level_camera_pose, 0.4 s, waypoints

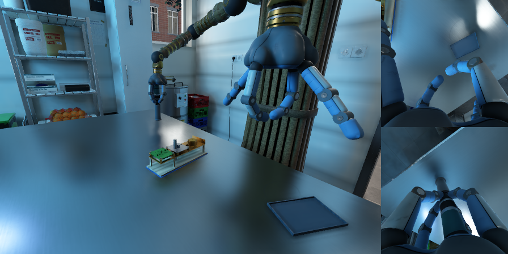R -222 212 1199, -1 99 -16, -64 -13 -76, 22, tips 0 -17 176, 21 4 178, 0 25 179, -20 2 176. L 175 105 375, 0 100 -1, 88 0 47, 15, tips 0 17 163, 146 0 157, -1 -17 163, -146 0 157. Base. Camera 345, 0 32 95, 100 -1 0
R445553550499599484436487424022t500500500i500500500m500500500r500500500 L544526344500600499588500547015t500500500i500500500m500500500r500500500 B500500500

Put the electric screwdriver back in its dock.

R445555550499599484436487424008t500525483i461503470m502458470r535503476 L544526344500600500588500547015t500501500
